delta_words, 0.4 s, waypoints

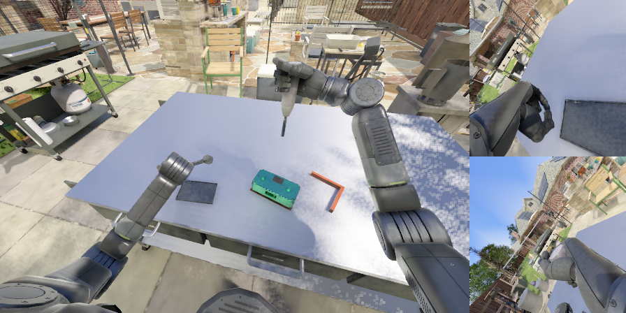R 87 161 459, -98 -9 -15, -15 -2 99, 0, tips 37 65 102, 19 34 73, 5 33 73, -9 28 70, -21 27 69. L -231 533 407, -16 99 2, 49 9 -86, 0, tips 17 -38 106, 19 -52 108, 7 -43 71, -10 -41 64, -22 -40 58. Base. Head 14 41. Camera 598, -1 71 71, 100 1 0

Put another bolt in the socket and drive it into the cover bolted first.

R left 1 up 1 tipaway 0t496508495i502511481m499510483r498514480l500512478 L left 21 up 21 away 27 tipaway 1 cw 17 tipleft 17 open 1t500499499i500501499m500500500r500500500l500500500 B500500500 E499500
